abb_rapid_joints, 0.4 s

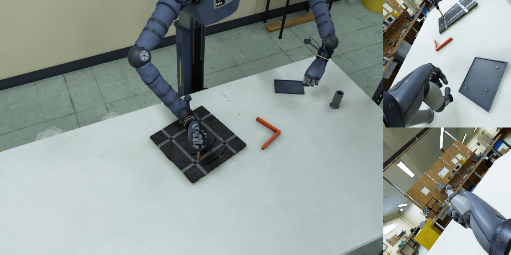R joints 50 65 -100 83 120 72 55, 592 -471 203, 94 33 13, 31 -93 19, 0, tips 54 100 78, 22 34 62, 5 30 59, -12 27 53, -27 39 71. L joints 61 44 -82 77 -75 50 120, 558 186 73, 0 0 -100, -22 97 0, 1, tips 18 -35 106, 18 -59 108, 6 -44 74, -10 -40 66, -21 -39 59. Torso joints 740. Base. Camera 1246 -1119 1369, -49 41 -77, 64 77 0
T_ROB_R: MoveAbsJ [49.9,65.0,-99.9,83.2,120.2,71.7,55.5], vmax, fine, tool0;
T_ROB_R: g_MoveTo 0.0;
T_ROB_R: Set_thumb [54.1,99.8,77.6];
T_ROB_R: Set_index [22.1,34.2,62.2];
T_ROB_R: Set_middle [5.4,30.3,58.8];
T_ROB_R: Set_ring [-11.5,26.5,53.2];
T_ROB_R: Set_little [-27.4,39.3,71.3];
T_ROB_L: MoveAbsJ [61.0,43.9,-81.6,76.6,-75.2,49.9,120.4], vmax, fine, tool0;
T_ROB_L: g_MoveTo 1.0;
T_ROB_L: Set_thumb [17.6,-35.1,106.0];
T_ROB_L: Set_index [18.3,-58.6,107.7];
T_ROB_L: Set_middle [6.4,-43.6,73.9];
T_ROB_L: Set_ring [-9.7,-39.9,65.8];
T_ROB_L: Set_little [-21.0,-39.2,59.4];
Set_torso [739.7];
Set_base [0.0,0.0,0.0];

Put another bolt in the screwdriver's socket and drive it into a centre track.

T_ROB_R: MoveAbsJ [49.8,64.8,-99.9,83.1,120.2,71.6,55.3], vmax, fine, tool0;
T_ROB_R: Set_thumb [54.2,99.8,77.5];
T_ROB_R: Set_index [21.8,34.8,61.5];
T_ROB_R: Set_middle [5.3,32.4,58.6];
T_ROB_R: Set_ring [-10.9,27.8,51.3];
T_ROB_R: Set_little [-27.7,39.9,68.7];
T_ROB_L: g_MoveTo 0.8;
T_ROB_L: Set_thumb [17.7,-35.1,106.0];
T_ROB_L: Set_index [18.2,-58.2,107.8];
T_ROB_L: Set_middle [6.3,-43.7,74.2];
T_ROB_L: Set_ring [-9.7,-40.0,65.7];
T_ROB_L: Set_little [-20.7,-39.1,59.1];
